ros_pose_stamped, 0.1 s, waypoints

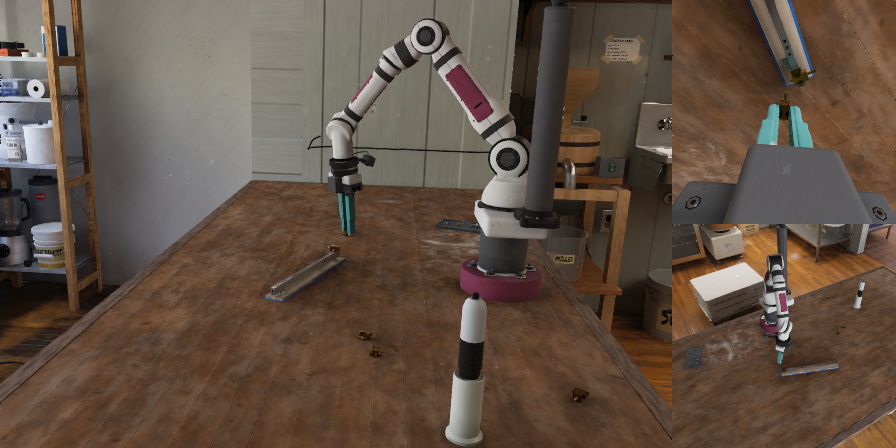R 344 -140 82, -9 -7 -99, 66 -75 0, 11. Camera 251 1308 470, 8 -96 -25, -100 -9 2
pose: {position: {x: 0.3437, y: -0.1397, z: 0.0824}, orientation: {x: 0.933, y: 0.355, z: -0.055, w: 0.019}}
gripper: {position: 0.0108}

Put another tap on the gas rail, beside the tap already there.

pose: {position: {x: 0.3595, y: -0.1251, z: 0.0843}, orientation: {x: 0.988, y: 0.146, z: -0.055, w: 0.005}}
gripper: {position: 0.0000}
